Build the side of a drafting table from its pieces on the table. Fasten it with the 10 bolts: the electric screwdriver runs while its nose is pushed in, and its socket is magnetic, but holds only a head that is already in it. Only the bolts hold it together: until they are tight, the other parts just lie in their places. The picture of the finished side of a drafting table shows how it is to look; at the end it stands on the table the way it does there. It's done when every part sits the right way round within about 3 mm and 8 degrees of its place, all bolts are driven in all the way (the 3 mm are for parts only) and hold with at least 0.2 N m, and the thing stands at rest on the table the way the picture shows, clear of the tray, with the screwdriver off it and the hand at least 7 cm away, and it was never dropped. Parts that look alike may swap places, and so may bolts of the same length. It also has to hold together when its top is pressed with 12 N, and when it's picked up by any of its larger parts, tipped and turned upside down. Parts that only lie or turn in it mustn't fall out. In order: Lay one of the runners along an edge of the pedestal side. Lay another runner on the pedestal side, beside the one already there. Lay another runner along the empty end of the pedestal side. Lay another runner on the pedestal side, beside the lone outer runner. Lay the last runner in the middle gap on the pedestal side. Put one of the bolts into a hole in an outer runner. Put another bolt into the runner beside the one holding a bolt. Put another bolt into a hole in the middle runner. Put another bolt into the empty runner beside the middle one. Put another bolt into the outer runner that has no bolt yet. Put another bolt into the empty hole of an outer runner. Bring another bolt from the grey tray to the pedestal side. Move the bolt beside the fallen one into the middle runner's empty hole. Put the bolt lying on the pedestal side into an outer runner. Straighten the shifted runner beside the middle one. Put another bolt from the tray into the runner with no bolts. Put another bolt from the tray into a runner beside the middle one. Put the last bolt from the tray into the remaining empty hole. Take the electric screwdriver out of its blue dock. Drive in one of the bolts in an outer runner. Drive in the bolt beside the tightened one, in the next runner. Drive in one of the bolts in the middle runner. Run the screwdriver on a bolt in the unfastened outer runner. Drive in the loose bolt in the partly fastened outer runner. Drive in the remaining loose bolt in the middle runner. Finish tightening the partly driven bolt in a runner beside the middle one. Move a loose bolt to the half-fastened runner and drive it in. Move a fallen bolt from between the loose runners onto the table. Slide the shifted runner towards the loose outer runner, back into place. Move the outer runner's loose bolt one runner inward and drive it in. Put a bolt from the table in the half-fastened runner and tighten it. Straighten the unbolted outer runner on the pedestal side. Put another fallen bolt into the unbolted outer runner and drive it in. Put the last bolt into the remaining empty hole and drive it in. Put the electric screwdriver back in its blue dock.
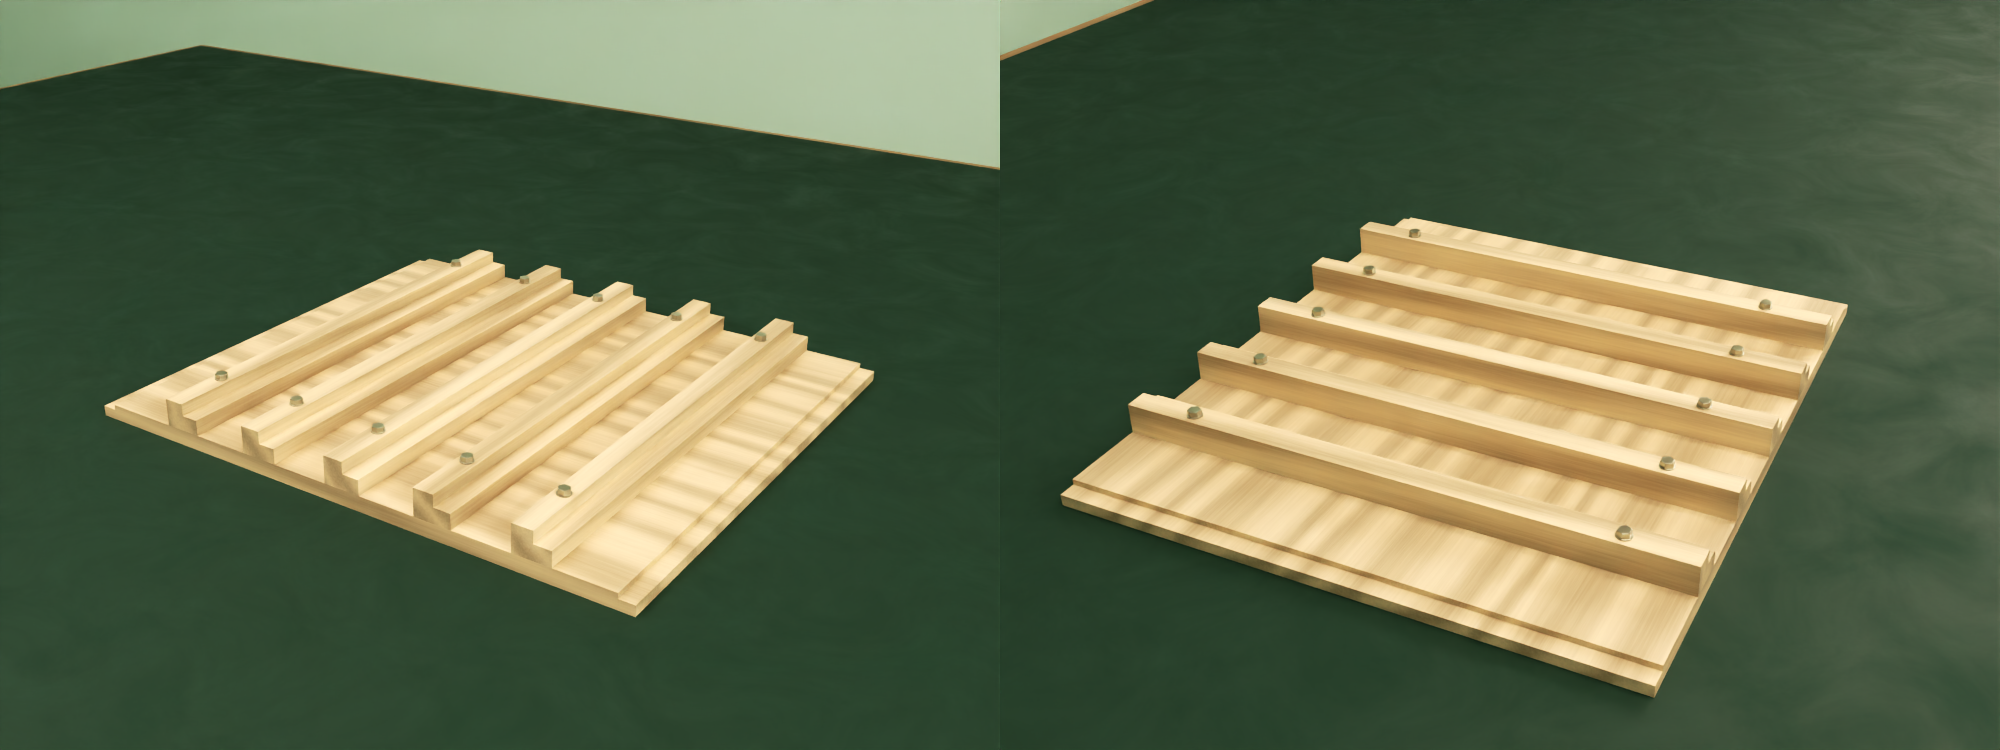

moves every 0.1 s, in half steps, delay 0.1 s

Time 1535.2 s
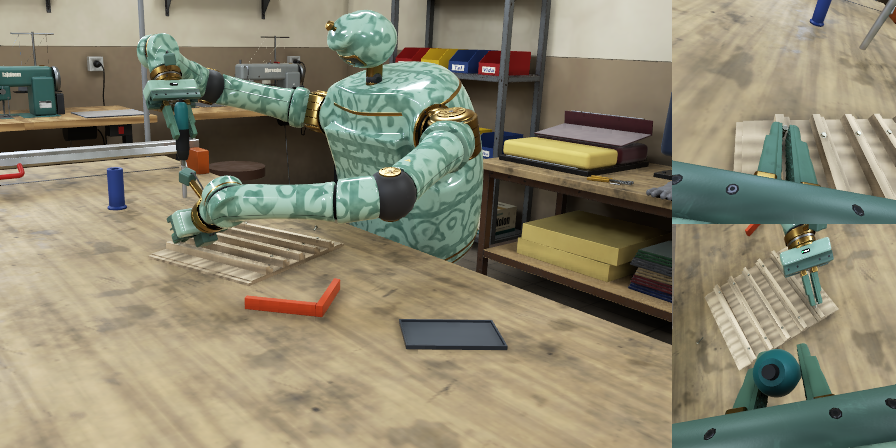C515 R419554623535580450419499442030e417533718 L423599583443551564575502566006e526565549

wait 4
L501500502
L503502501
L503502501
hold
L501500502500500500514
L501500502500500500505
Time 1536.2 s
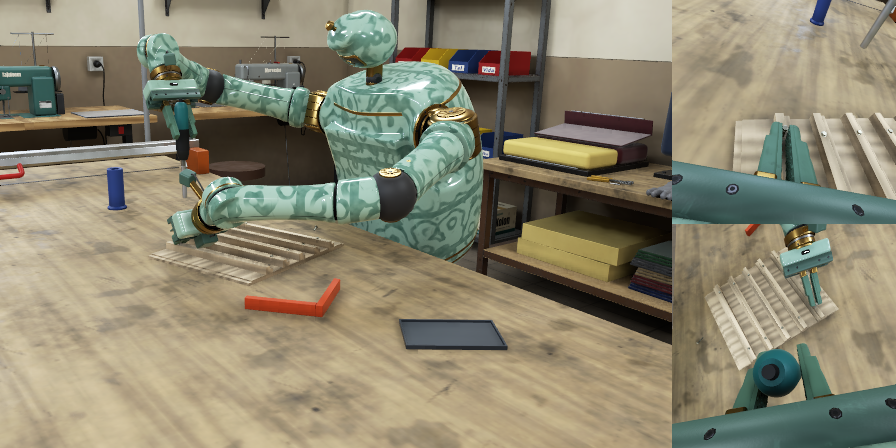C515 R419554623535580450419499442030e417533718 L424600583443551564575502566006e526566549

hold
hold
hold
hold
hold
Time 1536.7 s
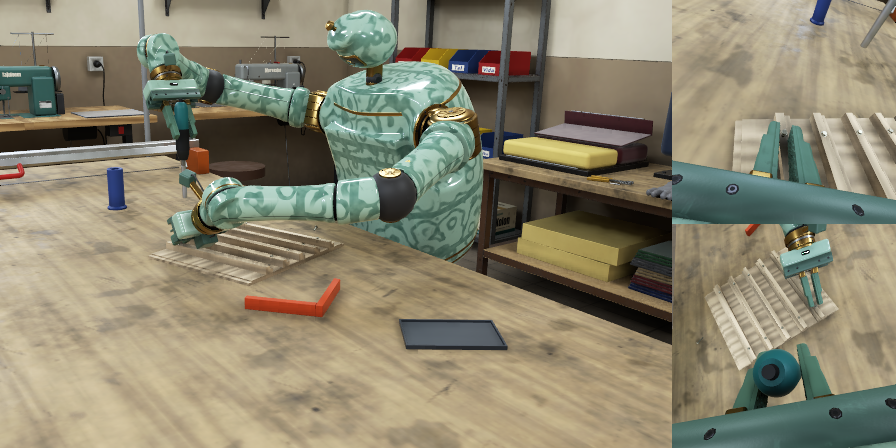C515 R419554623535580450419499442030e417533718 L424600584443551564575502566011e526566549

L503494498
L507490493
L514486486
L520482479
L520482479
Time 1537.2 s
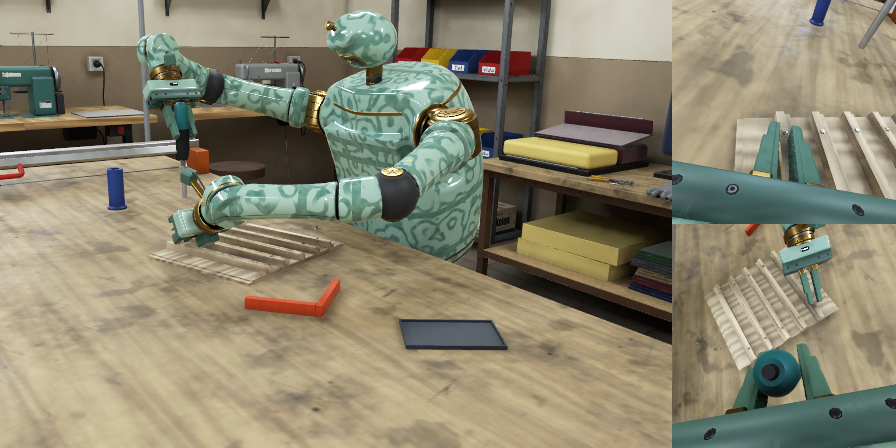C515 R419554623535580450419499442030e417533718 L425599582443551564575502566011e527565548

L516484484
L511490491
hold
hold
hold
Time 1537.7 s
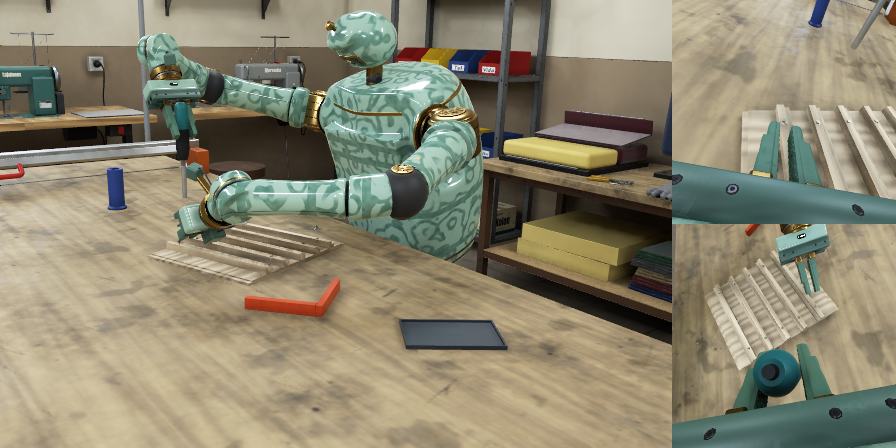C515 R419554623535580450419499442030e417533718 L428596578443551564575502566011e531564546

hold
hold
hold
hold
hold
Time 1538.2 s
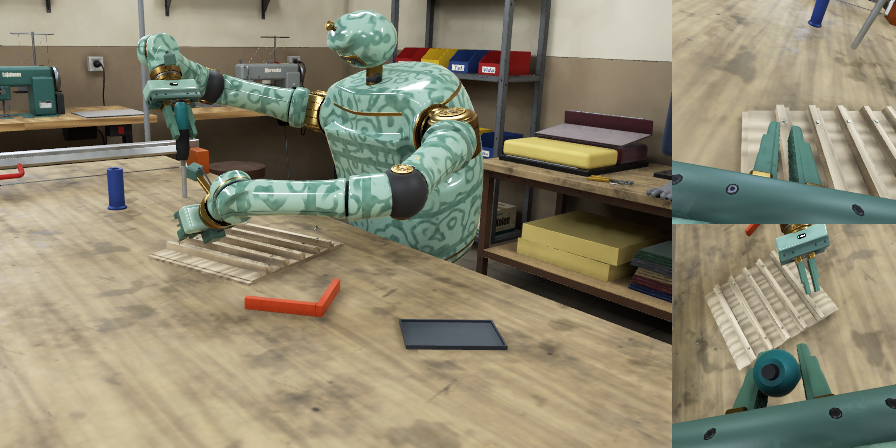C515 R419554623535580450419499442030e417533718 L428596578443551564575502566011e531564546

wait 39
R502498499 L503496501500500500503
R503498491 L507494500498502501500
R505498479 L515490497498504501495
R507500464 L523484494499506498500
R508502447 L526480492499508498495
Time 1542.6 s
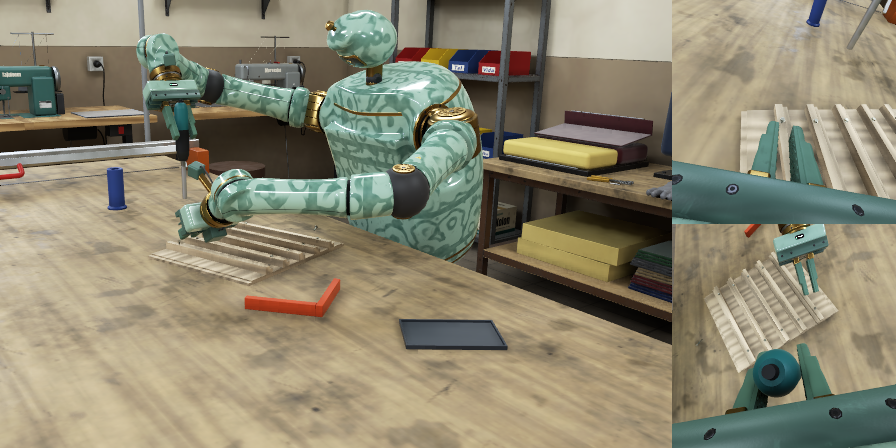C515 R420554621535580450419499442030e417533716 L429595578443551564576503565005e532563545

R509502431 L527480494499508498500
R511502420 L526482492499508498500
R514502413 L521484495
R515502411 L513488498500504500500
R513502412 L507494500
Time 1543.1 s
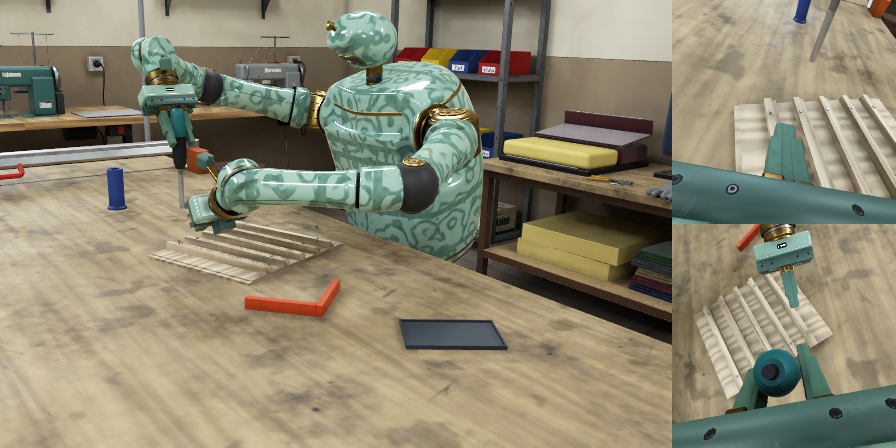C515 R422556603535580451419500441030e418531698 L436590576448553567580502560000e535560543

R511502420
R510500433
R509498448
R505496465
R504496481
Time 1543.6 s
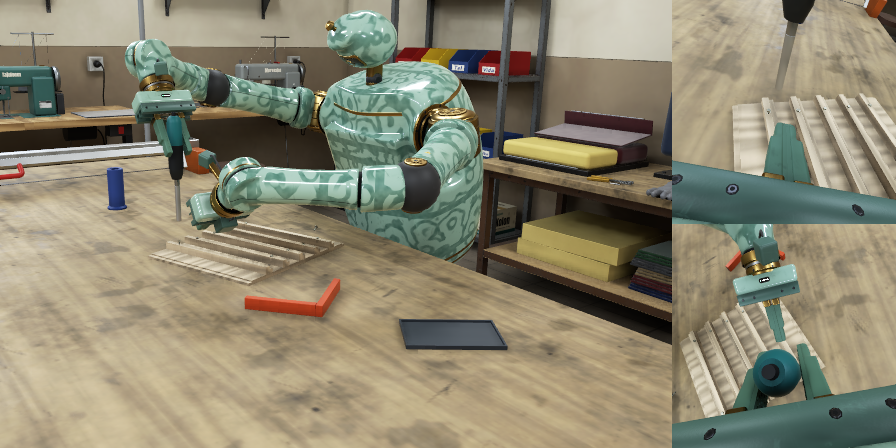C515 R425557583535580451419500442030e425530679 L436590576449553568580502559000e535560543

hold
hold
hold
R501498502
hold
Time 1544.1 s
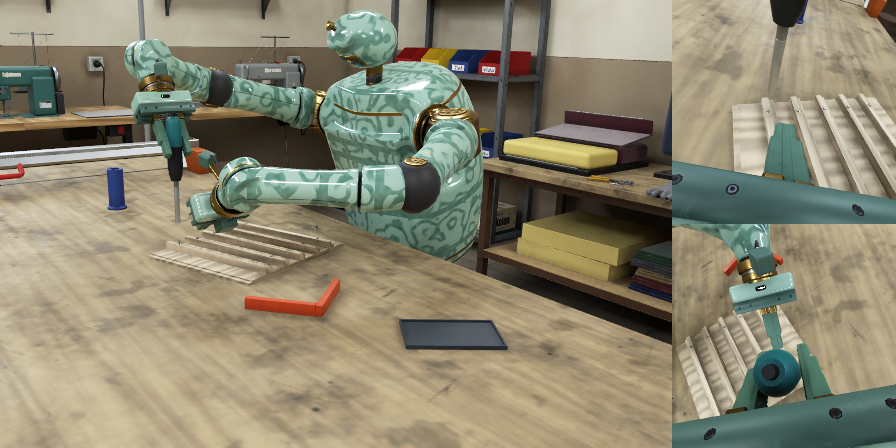C515 R425557580535580450419499442030e427530676 L436590576449553568580502559000e535560543

hold
R501496502
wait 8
R501500502 L501500502
R501508502 L503510501
R501516502 L503522501
R502522503 L502532499
R502524503 L502536499
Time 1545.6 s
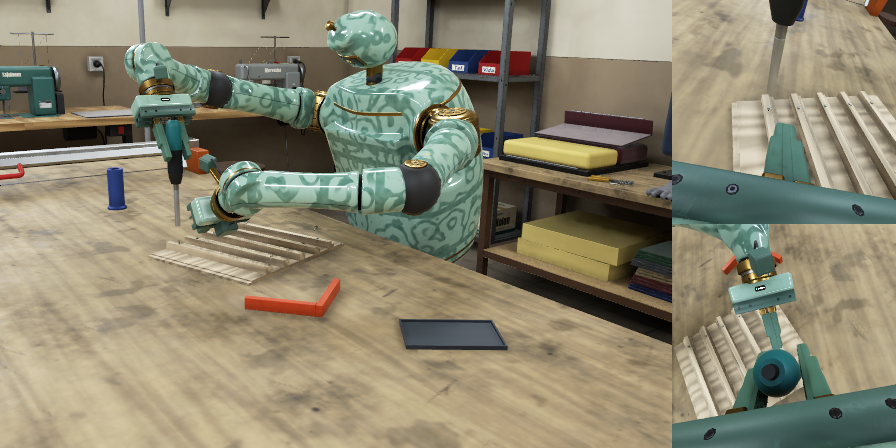C515 R425559580535580450419499442030e426532676 L436592576449553568580502559000e536561543

R501518502 L503532501
R503512501 L501522502
R501506502 L500514500
L500510500
R501498502 L501508502
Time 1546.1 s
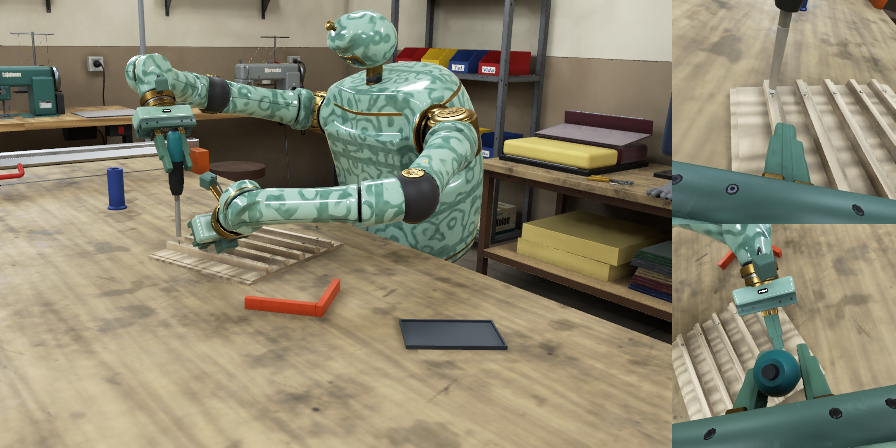C515 R425564580535580450419499442030e425535677 L436600576449553568580502559000e535565544

L501510502
R501498502 L501512502
hold
hold
hold
